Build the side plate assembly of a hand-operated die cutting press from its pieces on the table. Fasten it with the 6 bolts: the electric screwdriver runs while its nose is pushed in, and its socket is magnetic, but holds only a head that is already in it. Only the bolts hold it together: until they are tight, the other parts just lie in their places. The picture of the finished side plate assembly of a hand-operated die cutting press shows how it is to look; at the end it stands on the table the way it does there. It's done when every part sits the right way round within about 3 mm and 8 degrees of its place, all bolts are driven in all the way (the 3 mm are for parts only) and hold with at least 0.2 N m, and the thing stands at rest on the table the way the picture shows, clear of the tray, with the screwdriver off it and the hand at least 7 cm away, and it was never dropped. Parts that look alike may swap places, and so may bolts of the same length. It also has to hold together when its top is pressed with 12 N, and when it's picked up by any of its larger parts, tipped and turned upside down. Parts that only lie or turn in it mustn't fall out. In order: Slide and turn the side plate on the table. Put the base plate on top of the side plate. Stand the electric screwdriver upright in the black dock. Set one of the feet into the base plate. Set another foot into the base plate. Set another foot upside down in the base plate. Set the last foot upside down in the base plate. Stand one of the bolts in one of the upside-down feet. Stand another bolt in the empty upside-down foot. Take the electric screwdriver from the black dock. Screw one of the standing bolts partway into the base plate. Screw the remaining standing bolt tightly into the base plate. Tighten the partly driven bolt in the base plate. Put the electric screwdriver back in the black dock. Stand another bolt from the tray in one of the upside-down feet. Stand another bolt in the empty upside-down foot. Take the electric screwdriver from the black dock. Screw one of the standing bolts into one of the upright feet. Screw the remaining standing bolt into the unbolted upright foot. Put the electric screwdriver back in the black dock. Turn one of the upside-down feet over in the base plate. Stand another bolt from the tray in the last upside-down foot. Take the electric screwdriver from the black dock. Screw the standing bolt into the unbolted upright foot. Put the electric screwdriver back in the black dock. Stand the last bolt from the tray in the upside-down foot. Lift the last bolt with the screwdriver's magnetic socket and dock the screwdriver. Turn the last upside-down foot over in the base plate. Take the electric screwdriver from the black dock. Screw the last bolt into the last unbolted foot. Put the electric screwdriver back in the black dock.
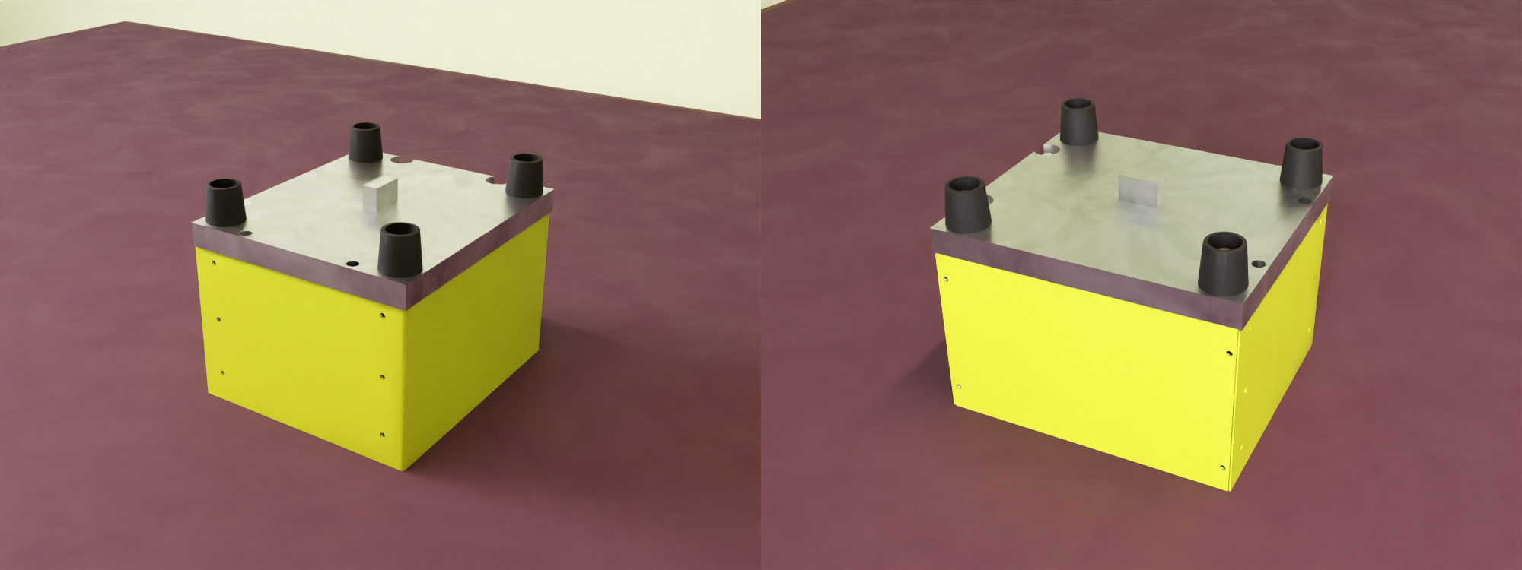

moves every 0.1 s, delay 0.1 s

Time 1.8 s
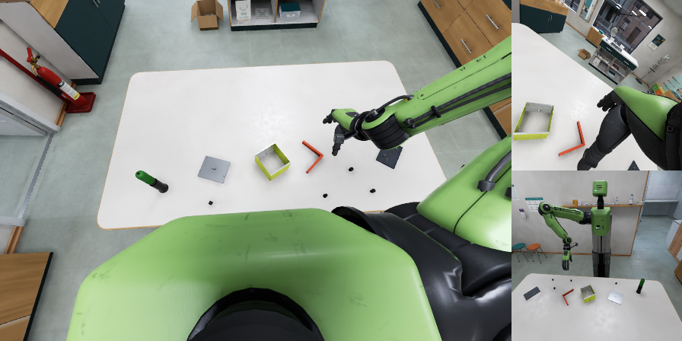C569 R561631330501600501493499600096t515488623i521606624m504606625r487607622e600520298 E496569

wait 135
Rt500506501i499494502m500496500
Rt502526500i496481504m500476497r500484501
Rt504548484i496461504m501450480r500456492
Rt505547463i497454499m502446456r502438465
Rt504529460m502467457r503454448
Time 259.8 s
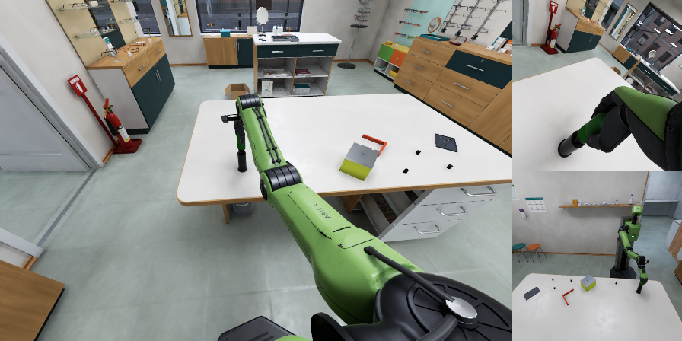C545 R485618415500600502474498596029t515524624i523567625m506568625r490543556e516590325 E480545

R500503499
R500501499t502530490
R500501499
hold
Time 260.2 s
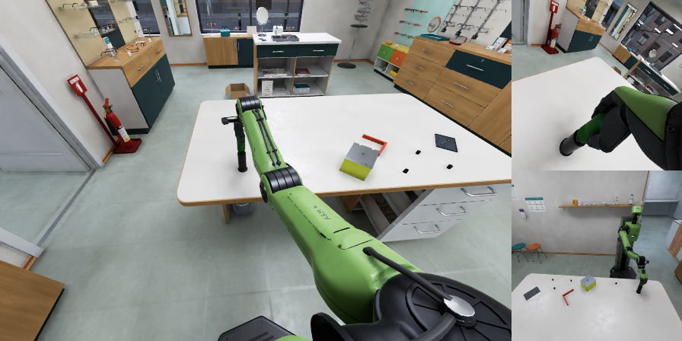C545 R485620414500600502473498596029t515524624i523567625m506568625r490543556e516591324 E480545

hold
hold
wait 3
R500499500
R500500500t504531490
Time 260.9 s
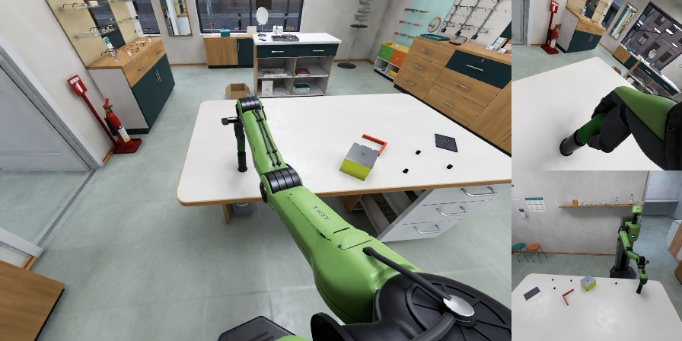C545 R484620414500600502473498596029t515524624i523567625m506568625r490543556e516591324 E480545

hold
R500501500
R500502500
R500503500
R500504500
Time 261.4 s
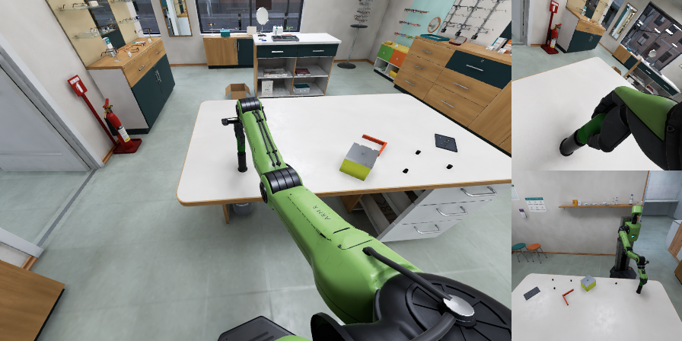C545 R484621415500600502473498596029t515524624i523567625m506568625r490543556e516591324 E480545

R500499500
hold
hold
Rt503531489
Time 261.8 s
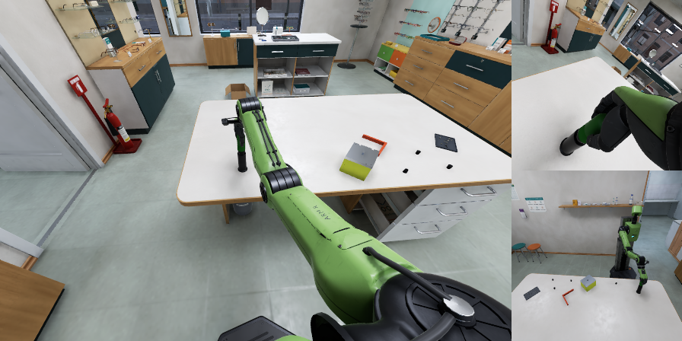C545 R485621414500600502473498596029t515524624i523567625m506568625r490543556e516591324 E480545

hold
hold
hold
hold
hold
hold
hold
hold
hold
hold
hold
hold
hold
hold
Rt504531489
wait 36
Rt503529490i499485495m500485494
R500500500t501514497i499493498m500493498
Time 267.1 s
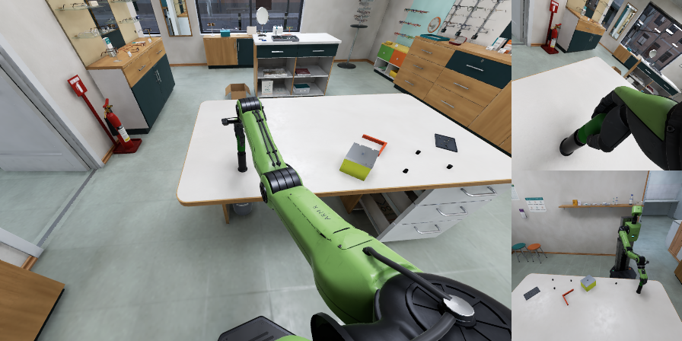C545 R485621415500600502473498596029t515524624i523567625m506568625r490543556e516591324 E480545

Rt500499500i499500500m499500500
Rt500498500i499502500m500502500
R500501500t500498500i500503500m500503500
Rt500497500i500504500m500504500
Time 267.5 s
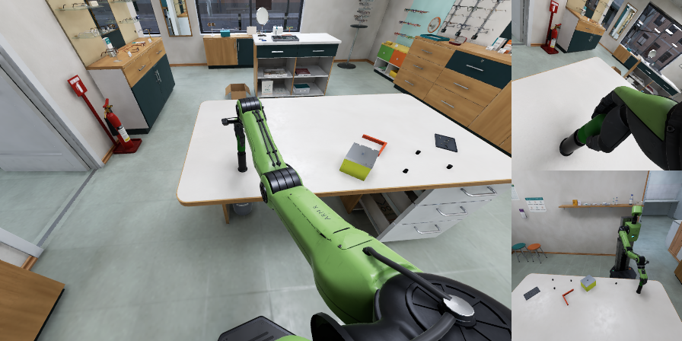C545 R485621415500600502474498596032t515522624i523569625m506569626r490543556e516591324 E480545

Rt500493500i500507500m500507500r500499503
R500500500t500495500m500505500r500499505
Rt500498500i501504500r500499505
Rr500499505
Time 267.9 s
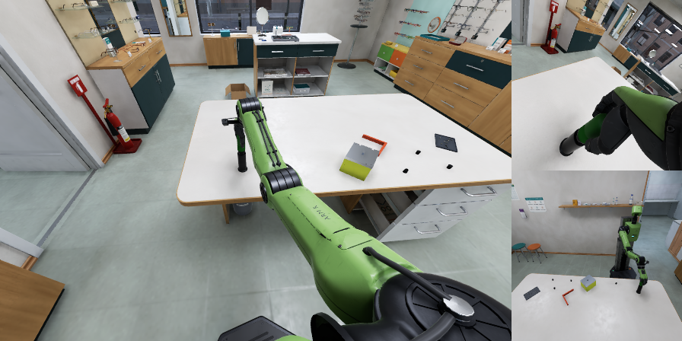C545 R485621415500600502474498596045t515516624i523575625m506576625r490542558e516591324 E480545

Rr500499505
Rt500492500i500509500m500509500r500499504
Rt500490500i500511500m500511500
hold
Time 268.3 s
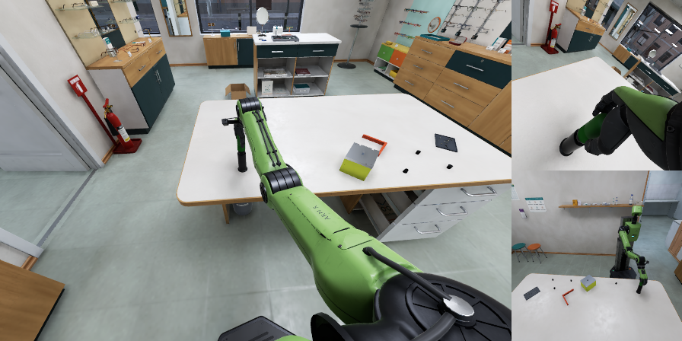C545 R485621415500600502474498596049t515515625i524579625m506579626r490541565e516591324 E480545

Ri500503500
Rr500500501
hold
R500498500
R500495500
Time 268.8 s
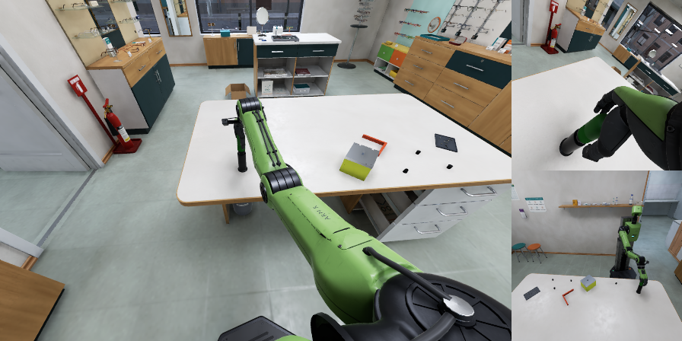C545 R485621415500600502474498596066t515506624i524587625m506587625r490541566e516591324 E480545

R500490500
R499485500
R499480500
R499475500
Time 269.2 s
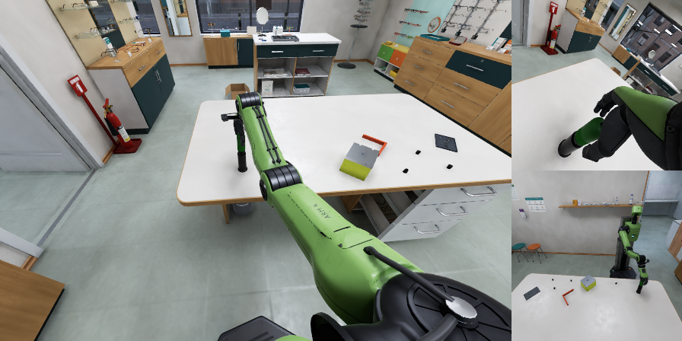C545 R484616415500600502474498596066t515506624i524587625m506587625r490541566e516590325 E480545

R500470500
R500468500
R500472500
R499482500
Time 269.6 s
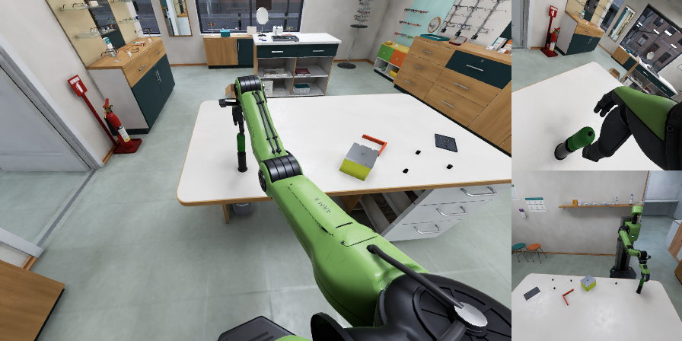C545 R484603415500600502473498596066t515506624i524587625m506587625r490541566e515584327 E480545

R499491500
hold
hold
hold
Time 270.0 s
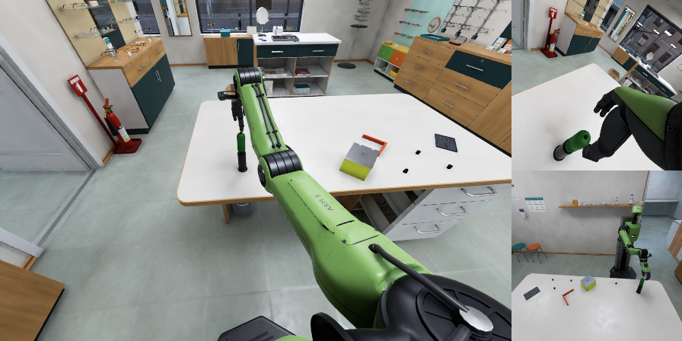C545 R484600415500600502473498596066t515506624i524587625m506587625r490541566e515580328 E480545

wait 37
E499504
E496520
E492539
E491547
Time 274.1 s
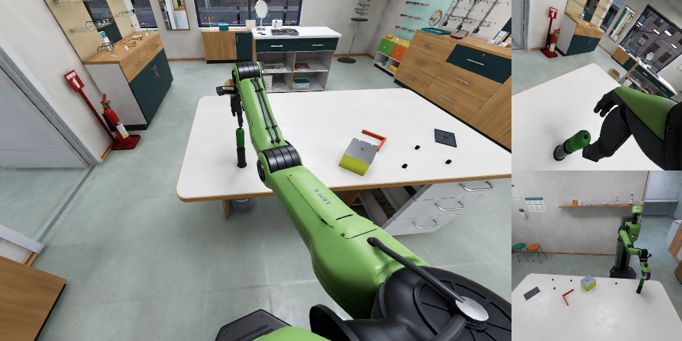C548 R483599415500600502473498596066t515506624i524587625m506587625r490541566e514580328 E480547

E493536
hold
hold
hold
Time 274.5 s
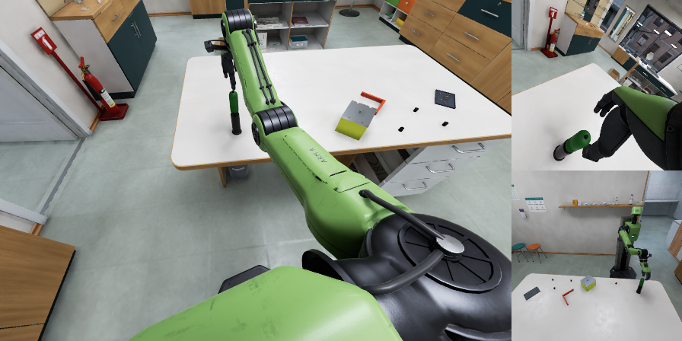C556 R477596416500600502470498595066t515506624i524587625m506587625r490541566e511577330 E478556

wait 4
Rt500499500i499502500m500497499
Rt500494501i497508501m499480492
Rt500487500i494514500m499463475
Rt501484499i494513499m500464459
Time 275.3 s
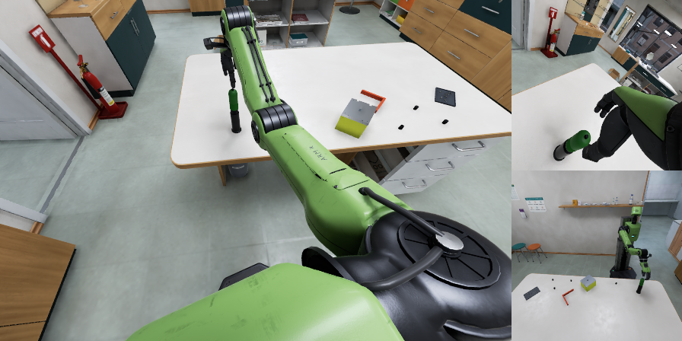C556 R477596416500600502470498595066t515504625i522591626m506580623r490541566e511577330 E478556

Rt501488498i495509498m501478460
Rm501493476
hold
Rm500500497
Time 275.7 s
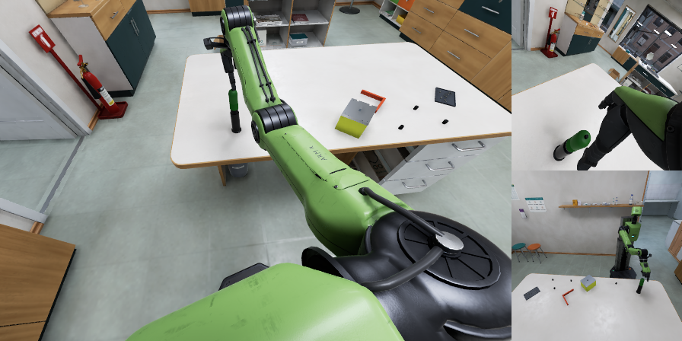C556 R477596416500600502470498595071t516488623i516604624m506544577r490541566e511577330 E478556

hold
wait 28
R501500499t499504501i499496501
R502500499499502500500t499512501i499488501
R504500499498504502500t500512501i500488501
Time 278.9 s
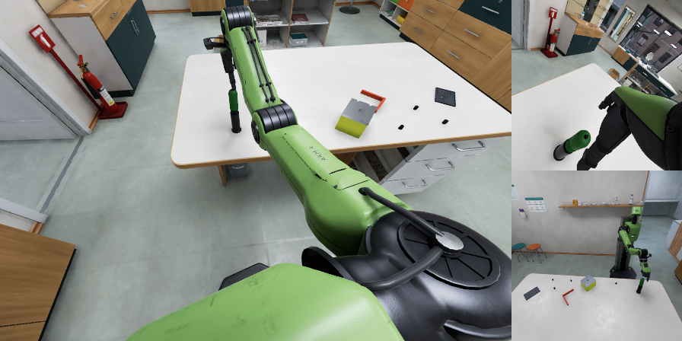C556 R477596416500600502470498595070t515489623i515603625m506544574r490541566e511577330 E478556

R507500498496507503500t500512500i500491499
R510501496495510504500t500512500i500491499
R512500495494513505500t500513500i500489500
R513500495493514505500t500513500i500487500
